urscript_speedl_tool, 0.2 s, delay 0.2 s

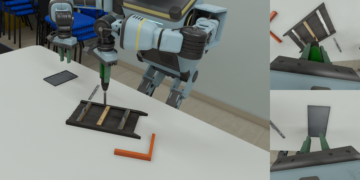R -302 599 1294, 0 100 0, -92 0 39, 30. L -79 522 987, 0 100 0, -53 0 85, 31. Base. Camera 1461, 4 50 87, 100 -8 0

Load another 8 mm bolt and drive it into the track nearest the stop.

speedl(in_tool([0.000, 0.000, 0.000, 0.00, 0.00, 0.00]), a=5) # right
rq_move(187) # right
speedl(in_tool([-0.024, 0.000, 0.022, 0.00, 0.00, 0.00]), a=5) # left
rq_move(255) # left
set_base([0.000, 0.000, 0.00])
